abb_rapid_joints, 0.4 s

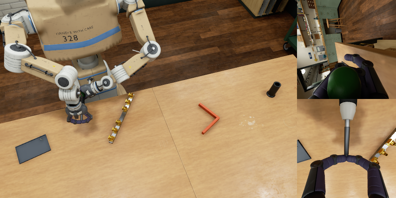R joints 106 5 -114 68 -73 21 79, 471 -142 95, 0 1 -100, 26 97 1, 0, tips 0 -7 129, 0 6 130. L joints 61 7 -86 85 -33 8 49, 289 -164 70, -22 -88 -42, 12 41 -91, 0, tips 0 2 139, 0 18 63. Torso joints 431. Base. Camera 1153 -101 1131, -54 24 -81, 39 92 1
T_ROB_R: MoveAbsJ [106.0,5.1,-114.4,68.3,-72.8,20.8,78.7], vmax, fine, tool0;
T_ROB_R: g_MoveTo 0.0;
T_ROB_R: Set_thumb [0.0,-7.2,128.9];
T_ROB_R: Set_index [0.0,6.0,129.6];
T_ROB_L: MoveAbsJ [60.8,7.5,-86.3,85.5,-32.5,8.4,48.7], vmax, fine, tool0;
T_ROB_L: g_MoveTo 0.0;
T_ROB_L: Set_thumb [0.0,2.4,139.4];
T_ROB_L: Set_index [0.0,17.7,63.0];
Set_torso [431.0];
Set_base [0.0,0.0,0.0];

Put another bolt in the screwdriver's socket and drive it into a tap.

T_ROB_R: MoveAbsJ [106.0,5.2,-114.2,68.8,-72.8,20.7,79.0], vmax, fine, tool0;
T_ROB_R: Set_thumb [0.0,0.8,123.9];
T_ROB_R: Set_index [0.0,-9.6,116.6];
T_ROB_L: MoveAbsJ [61.6,7.0,-86.2,84.0,-33.1,9.4,48.6], vmax, fine, tool0;
T_ROB_L: Set_thumb [0.0,-3.1,138.1];
T_ROB_L: Set_index [-3.0,-11.5,21.0];
Set_base [0.0,-0.1,0.0];
